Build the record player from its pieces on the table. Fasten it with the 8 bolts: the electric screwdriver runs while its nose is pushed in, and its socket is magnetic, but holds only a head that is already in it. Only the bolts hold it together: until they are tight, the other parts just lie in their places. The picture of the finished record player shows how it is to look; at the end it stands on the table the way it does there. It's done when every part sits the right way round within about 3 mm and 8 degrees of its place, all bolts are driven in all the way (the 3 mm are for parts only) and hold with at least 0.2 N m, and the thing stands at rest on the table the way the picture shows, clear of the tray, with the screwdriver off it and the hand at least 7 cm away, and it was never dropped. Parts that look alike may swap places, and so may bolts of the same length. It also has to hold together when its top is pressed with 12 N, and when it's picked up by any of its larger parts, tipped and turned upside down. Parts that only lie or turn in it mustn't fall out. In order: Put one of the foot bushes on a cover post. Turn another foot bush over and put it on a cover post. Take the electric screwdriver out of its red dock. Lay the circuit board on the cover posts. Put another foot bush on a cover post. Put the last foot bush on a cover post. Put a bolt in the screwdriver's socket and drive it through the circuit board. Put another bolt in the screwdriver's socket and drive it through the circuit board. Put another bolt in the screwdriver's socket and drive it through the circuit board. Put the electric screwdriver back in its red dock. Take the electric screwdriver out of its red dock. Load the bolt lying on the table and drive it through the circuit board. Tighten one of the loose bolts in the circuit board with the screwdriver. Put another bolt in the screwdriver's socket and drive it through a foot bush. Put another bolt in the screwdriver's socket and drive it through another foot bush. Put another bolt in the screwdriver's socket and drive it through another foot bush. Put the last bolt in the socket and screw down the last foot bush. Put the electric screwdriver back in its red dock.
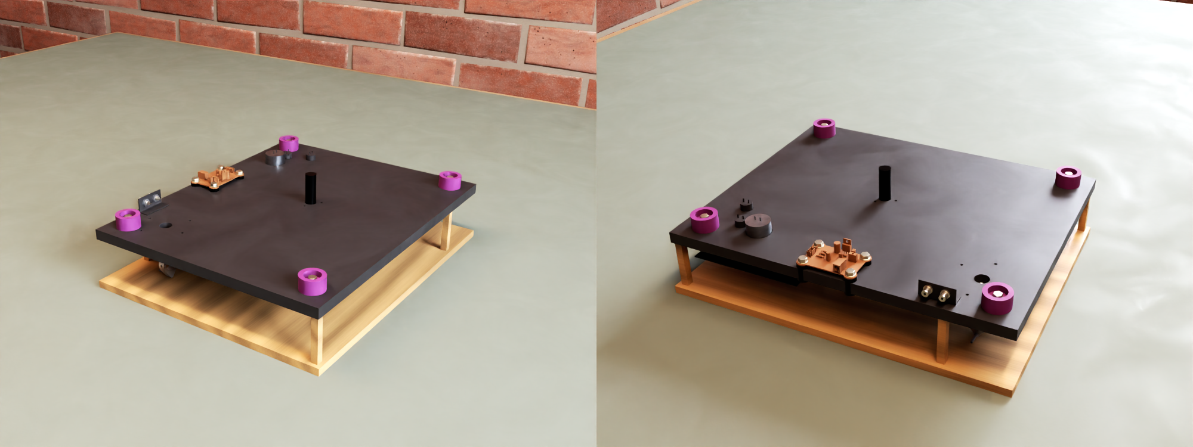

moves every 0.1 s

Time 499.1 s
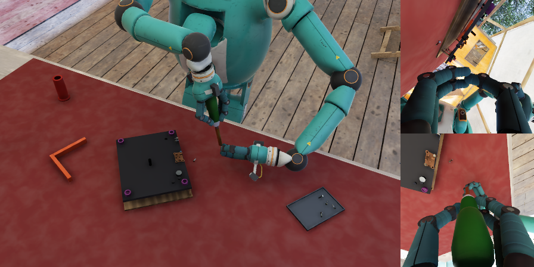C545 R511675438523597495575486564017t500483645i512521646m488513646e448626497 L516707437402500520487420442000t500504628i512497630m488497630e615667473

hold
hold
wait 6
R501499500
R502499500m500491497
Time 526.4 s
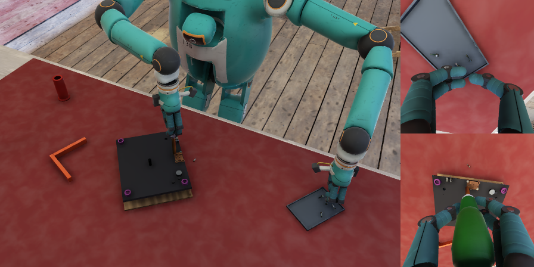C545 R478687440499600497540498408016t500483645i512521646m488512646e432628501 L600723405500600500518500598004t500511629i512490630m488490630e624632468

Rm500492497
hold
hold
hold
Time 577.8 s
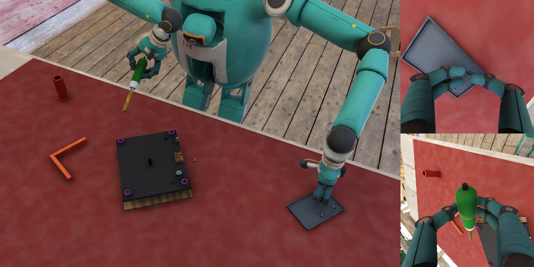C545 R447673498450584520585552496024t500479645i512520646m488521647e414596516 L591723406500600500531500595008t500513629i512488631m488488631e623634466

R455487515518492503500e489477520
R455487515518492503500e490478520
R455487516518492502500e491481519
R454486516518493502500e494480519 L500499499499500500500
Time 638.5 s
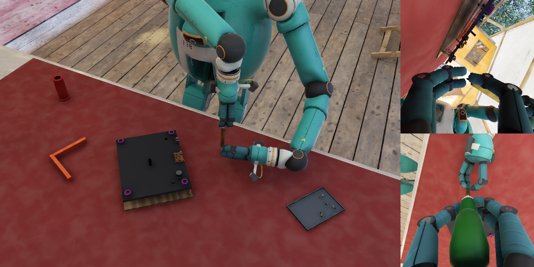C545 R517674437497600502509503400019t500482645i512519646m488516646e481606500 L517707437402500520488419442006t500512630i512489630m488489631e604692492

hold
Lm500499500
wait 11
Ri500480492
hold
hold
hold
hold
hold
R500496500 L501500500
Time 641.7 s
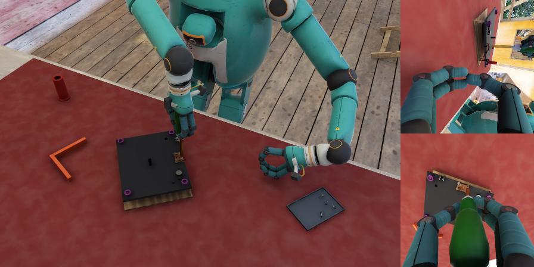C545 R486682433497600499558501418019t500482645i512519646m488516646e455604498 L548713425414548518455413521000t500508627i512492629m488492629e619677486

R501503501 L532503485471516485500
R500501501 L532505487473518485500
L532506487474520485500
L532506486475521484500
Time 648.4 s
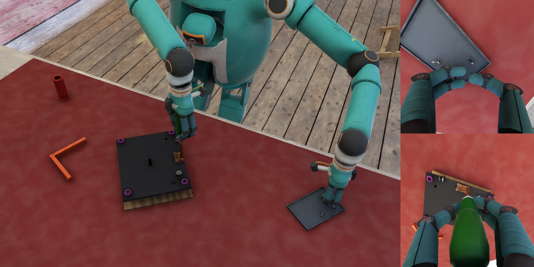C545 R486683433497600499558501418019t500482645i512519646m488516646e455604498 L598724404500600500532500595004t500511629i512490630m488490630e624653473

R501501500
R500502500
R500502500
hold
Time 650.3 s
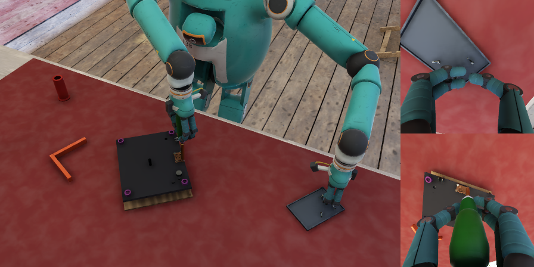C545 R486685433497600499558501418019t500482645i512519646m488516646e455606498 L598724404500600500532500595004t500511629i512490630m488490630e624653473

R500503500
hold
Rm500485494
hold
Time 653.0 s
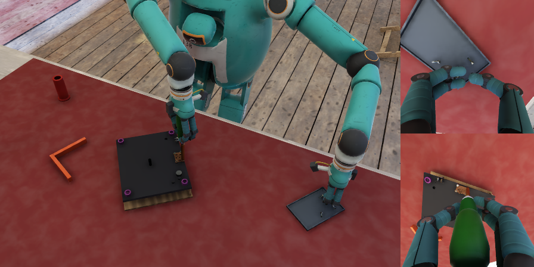C545 R486686433497600499558501418019t500482645i512519646m488516646e455606498 L598724404500600500532500595004t500511629i512490630m488490630e624653473

hold
hold
hold
hold
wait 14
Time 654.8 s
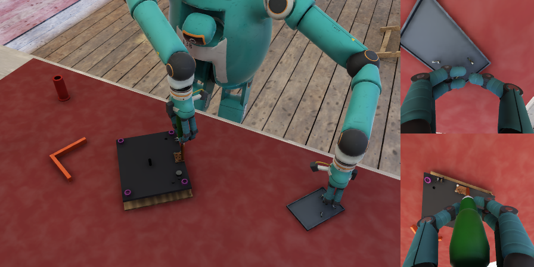C545 R486686433497600499558501418019t500482645i512519646m488516646e455606498 L598724404500600500532500595004t500511629i512490630m488490630e624653473

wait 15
R500501500
R499505500
R499508501
R500507501
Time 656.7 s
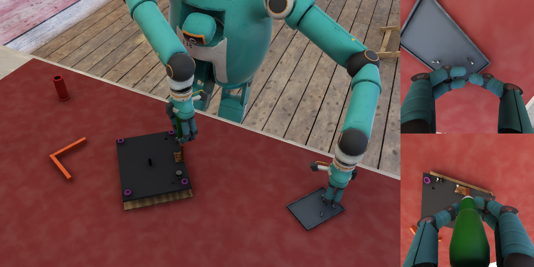C545 R486687433497600499558500418018t500482645i512519646m488516646e455607498 L599724404500600500532500595004t500511629i512490630m488490630e624653473

Rt500523490
R500505501 L500500500
hold
R500505501
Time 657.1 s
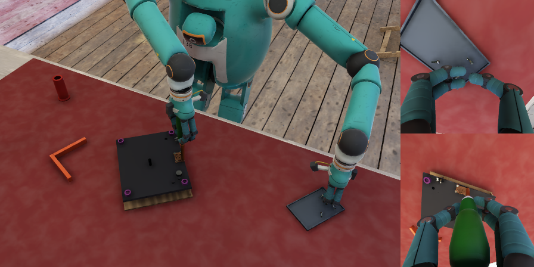C545 R486687433497600499558500418018t500482645i512519646m488516646e455607498 L599724404500600500532500595004t500511629i512490630m488490630e624653473

hold
R500506501
hold
R500506501i500480492
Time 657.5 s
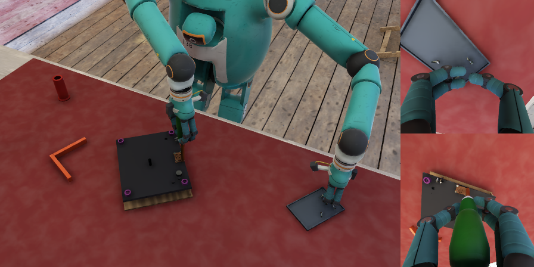C545 R486687433497600499558500418018t500482645i512519646m488516646e455607498 L599724404500600500532500595004t500511629i512490630m488490630e624653473

R500507501
hold
hold
hold
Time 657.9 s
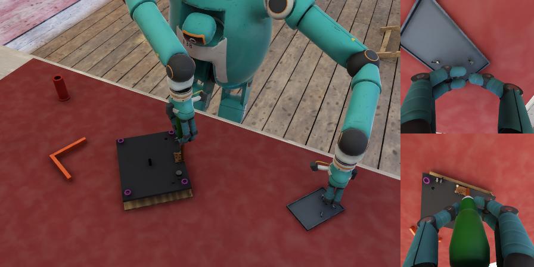C545 R486687433497600498558500418018t500482645i512519646m488516646e455607498 L599724404500600500532500595004t500511629i512490630m488490630e624653473

R500507501
hold
hold
hold
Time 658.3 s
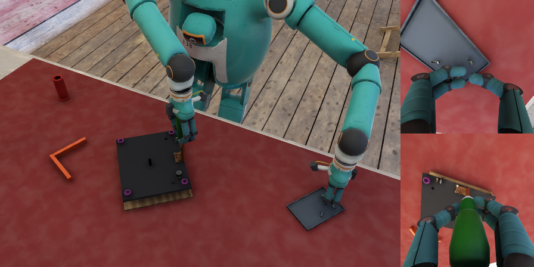C545 R486688433498600498558500418018t500482645i512519646m488516646e455607498 L599724404500600500532500595004t500511629i512490630m488490630e624653473

R500507501
hold
hold
hold
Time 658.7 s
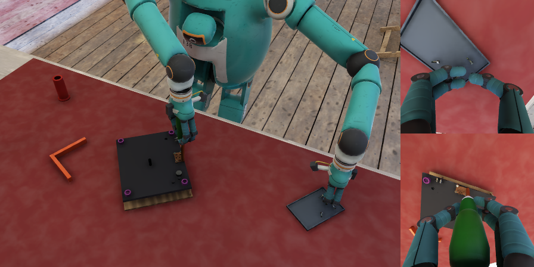C545 R486688433498600498558500418018t500482645i512519646m488516646e455607498 L599724404500600500532500595004t500511629i512490630m488490630e624653473

hold
hold
hold
R500506500
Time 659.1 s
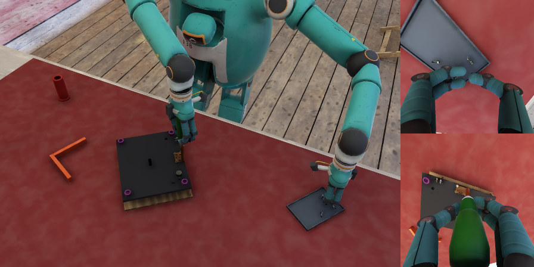C545 R486688433498600498558500418018t500482645i512519646m488516646e455607498 L599724404500600500532500595004t500511629i512490630m488490630e624653473

hold
R500506501
R500506501
hold
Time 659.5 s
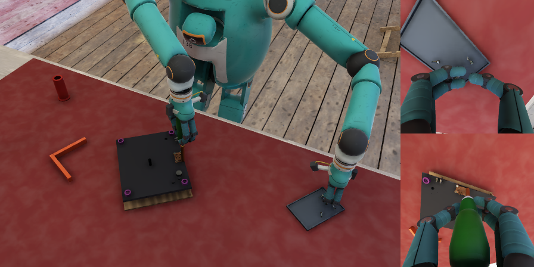C545 R486688433497600499558500418018t500482645i512519646m488516646e455607498 L599724404500600500532500595004t500511629i512490630m488490630e624653473

hold
hold
hold
hold
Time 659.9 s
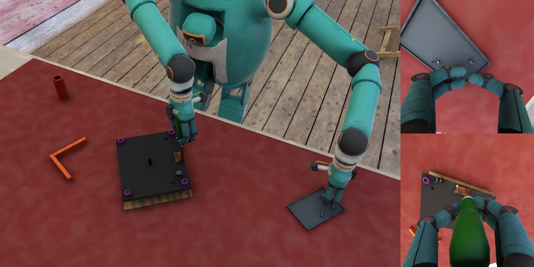C545 R486688433497600499558500418019t500482645i512519646m488517646e455607498 L599724404500600500532500595004t500511629i512490630m488490630e624653473

Rm500484494
hold
hold
hold
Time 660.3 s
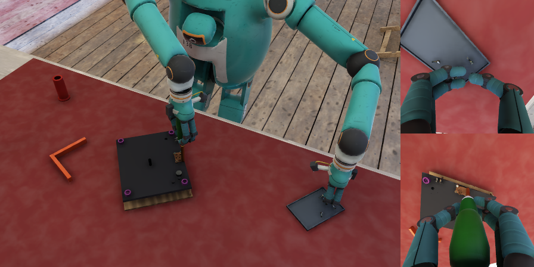C545 R486688433497600499558500418019t500482645i512519646m488516646e455607498 L599724404500600500532500595004t500511629i512490630m488490630e624653473

hold
hold
hold
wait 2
R500502500
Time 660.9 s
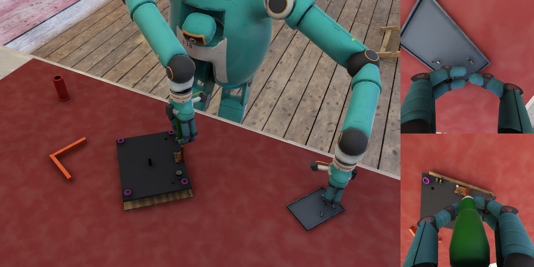C545 R486688433497600499558500418019t500482645i512519646m488516646e455607498 L599724404500600500532500595004t500511629i512490630m488490630e624653473

R500499499
R500498499500495500500
R500498500500490500500e500497500
R500499500500494500500t500523489
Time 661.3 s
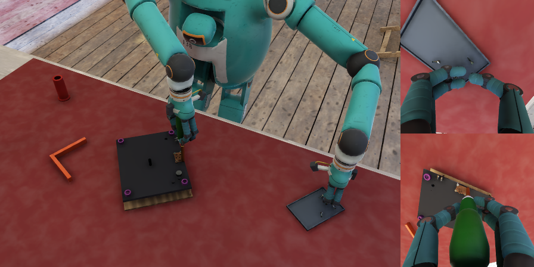C545 R486687433498600499564501423019t500482645i512519646m488516646e455607498 L598724404500600500532500595004t500511629i512490630m488490630e624653473

R501498500500501500500
R500495500500503500500
R500492500
hold
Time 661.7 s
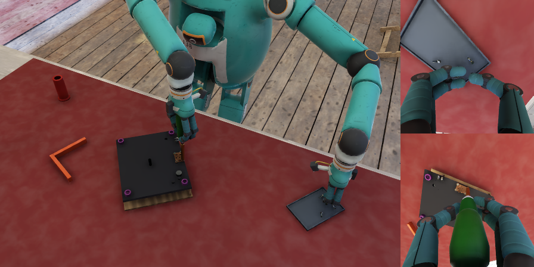C545 R486685433497600499562501422019t500482645i512519646m488516646e455605498 L599723404500600500532500595004t500511629i512490630m488490630e624652473

R500499501
hold
hold
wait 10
R500498500
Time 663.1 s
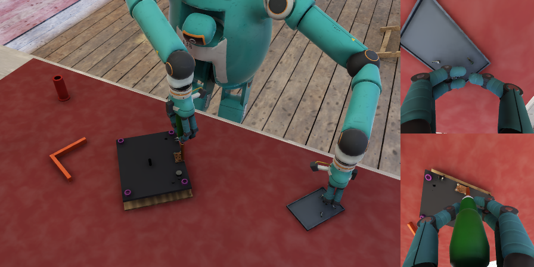C545 R486685433497600499562501422019t500482645i512519646m488516646e455605498 L598724404500600500532500595004t500511629i512490630m488490630e624653473

R500496500
R500491503499500500500
R500487508497500501500
R499486516493501502500
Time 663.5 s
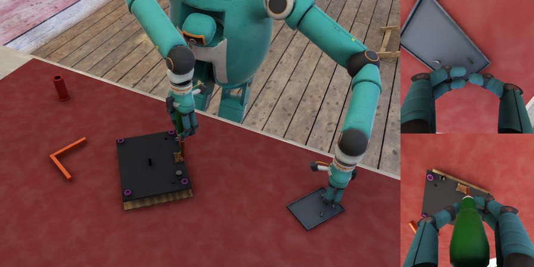C545 R486682435497600497562499422019t500482645i512519646m488516646e453601499 L598724404500600500532500595004t500511629i512490630m488490630e624653473

R499491526490501503500e485457516
R499496531489500503500
R500505525491500502500
R500511517494500501500
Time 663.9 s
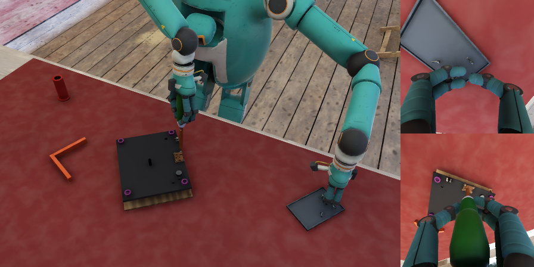C545 R486680446492598481562490422019t500482645i512519646m488516646e448585506 L599724404500600500532500595004t500511629i512490630m488490630e624653473

R500512508
R500508502
R500504500
hold
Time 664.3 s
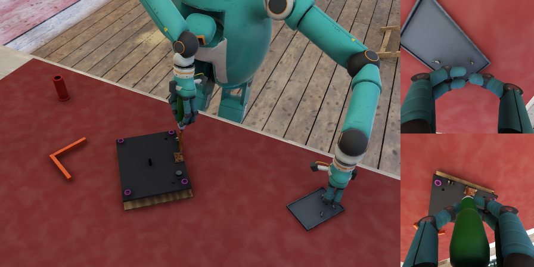C545 R486684448492597479562488422019t500482645i512519646m488516646e449585505 L599724404500600500532500595004t500511629i512490630m488490630e624653473

hold
hold
hold
hold
hold
hold
hold
hold
hold
hold
hold
hold
hold
hold
hold
Rm500485494
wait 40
R501501501e505498500
R501504501
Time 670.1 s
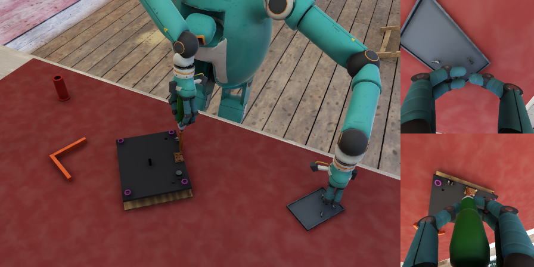C545 R486685448492598479562488422019t500482645i512519646m488516646e450585505 L598724404500600500532500595004t500511629i512490630m488490630e624653473

R500505501
R500504501
R500502500
hold
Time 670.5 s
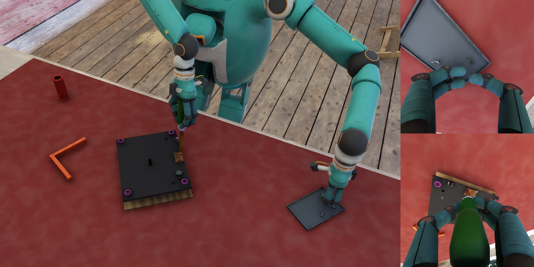C545 R486686448492597479562488422019t500482645i512519646m488516646e450585505 L598724404500600500532500595004t500511629i512490630m488490630e624653473

R499500499
R499500498
R498499494503500499500
R497498491507501498500
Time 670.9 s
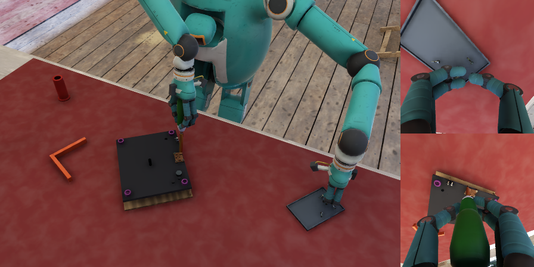C545 R486686447493598481562490422019t500482645i512519646m488516646e449587504 L599724404500600500532500595004t500511629i512490630m488490630e624653473

R496498489509501497500
R497499489510500497500
R498499491509500498500
R499499494506500498500
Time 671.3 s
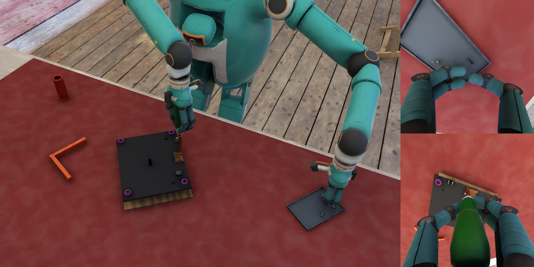C545 R484686443497600496561498421019t500482645i512519646m488516646e447596501 L598724404500600500532500595004t500511629i512490630m488490630e624653473

R499499497503500499500
hold
hold
hold
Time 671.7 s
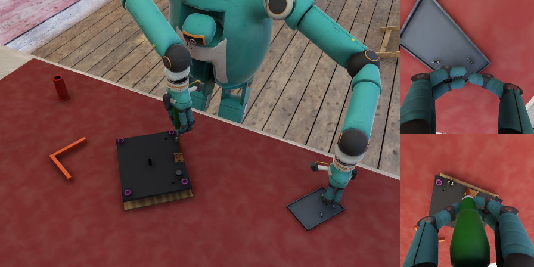C545 R484686442498600498561500421019t500482645i512519646m488516646e447598500 L599724404500600500532500595004t500511629i512490630m488490630e624653473

hold
hold
hold
hold
hold
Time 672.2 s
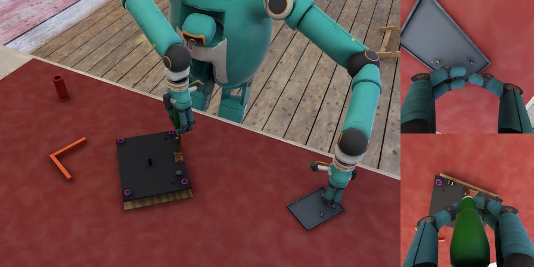C545 R484686442498600498561500421019t500482645i512519646m488516646e447598500 L599724404500600500532500595004t500511629i512490630m488490630e624653473

R500503500
R501508501
R501509502
R500508502501499500500
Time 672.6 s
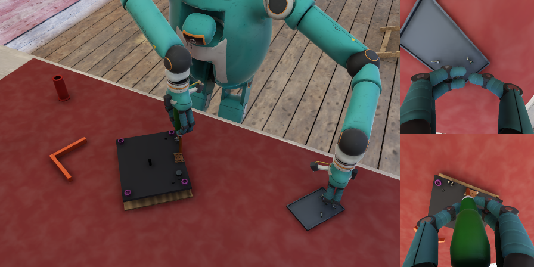C545 R484687442498600498561500421019t500482645i512519646m488516646e447599500 L599724404500600500532500595004t500511629i512490630m488490630e624653473

hold
R500505501501500500500
R500505501
hold
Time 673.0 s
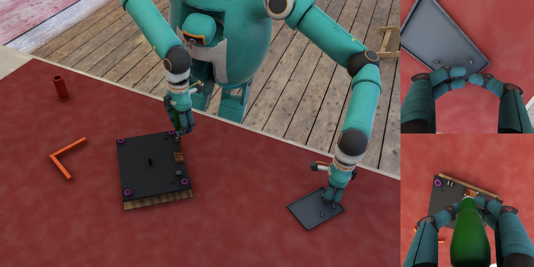C545 R484688442498600498561500421019t500482645i512519646m488516646e447599500 L599724404500600500532500595004t500511629i512490630m488490630e624653473

hold
R500506501
hold
hold
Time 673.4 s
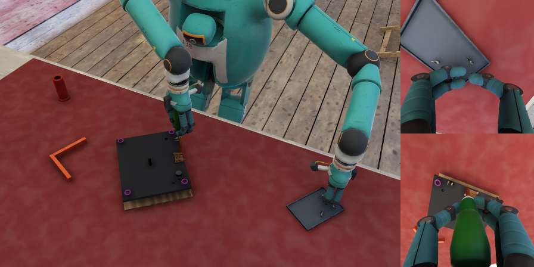C545 R484688442498600498561500421018t500482645i512519646m488516646e447600500 L599724404500600500532500595004t500511629i512490630m488490630e624653473

hold
hold
R500506502
hold
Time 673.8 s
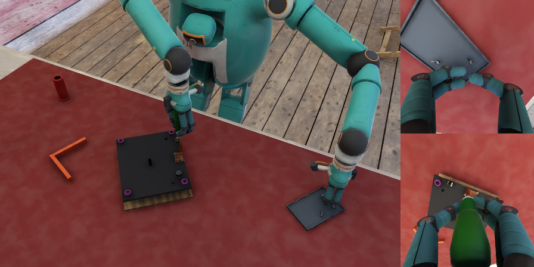C545 R484688442498600498561500421018t500482645i512519646m488516646e447600500 L599724404500600500532500595004t500511629i512490630m488490630e624653473

R500506501
hold
hold
hold
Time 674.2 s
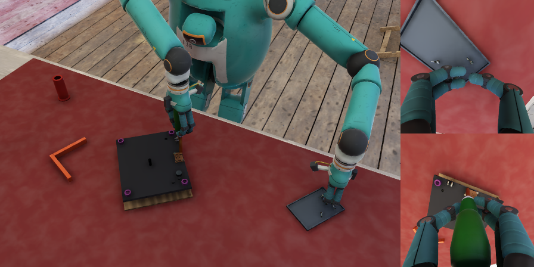C545 R484688442498600498561500421018t500482645i512519646m488516646e448600500 L599724404500600500532500595004t500511629i512490630m488490630e624653473

hold
hold
hold
Rm500484494
